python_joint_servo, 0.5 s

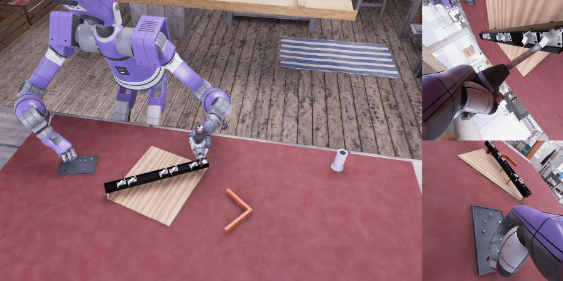R joints 66 35 -39 103 68 -76 -31, 486 -83 20, -1 -1 -100, 28 96 -1, 0, tips 18 39 106, 19 51 108, 7 44 67, -10 41 59. L joints 20 38 43 105 88 -58 -133, 497 496 169, 91 35 -21, -32 93 17, 0, tips 37 -65 101, 20 -35 72, 6 -34 71, -9 -30 67. Torso joints 355. Base. Camera 1317 710 1082, -70 -15 -70, -21 98 -1
right.servo_j([1.155, 0.609, -0.689, 1.800, 1.190, -1.322, -0.549])
right.gripper.move(0.000)
right.move_thumb(0.018, 0.039, 0.106)
right.move_index(0.019, 0.051, 0.108)
right.move_middle(0.007, 0.044, 0.067)
right.move_ring(-0.010, 0.041, 0.059)
left.servo_j([0.353, 0.671, 0.751, 1.837, 1.542, -1.018, -2.322])
left.gripper.move(0.000)
left.move_thumb(0.037, -0.065, 0.101)
left.move_index(0.020, -0.035, 0.072)
left.move_middle(0.006, -0.034, 0.071)
left.move_ring(-0.009, -0.030, 0.067)
torso.move(0.355)
base.move(0.000, 0.000, 0.000)

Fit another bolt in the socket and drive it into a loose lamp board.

right.servo_j([1.196, 0.609, -0.677, 1.808, 1.214, -1.363, -0.526])
right.move_thumb(0.018, 0.043, 0.104)
right.move_index(0.020, 0.048, 0.106)
right.move_middle(0.007, 0.045, 0.064)
right.move_ring(-0.010, 0.041, 0.058)
left.servo_j([0.354, 0.660, 0.748, 1.830, 1.546, -1.012, -2.346])
left.move_thumb(0.034, -0.073, 0.097)
left.move_index(0.022, -0.043, 0.054)
left.move_middle(0.006, -0.042, 0.056)
left.move_ring(-0.009, -0.042, 0.050)
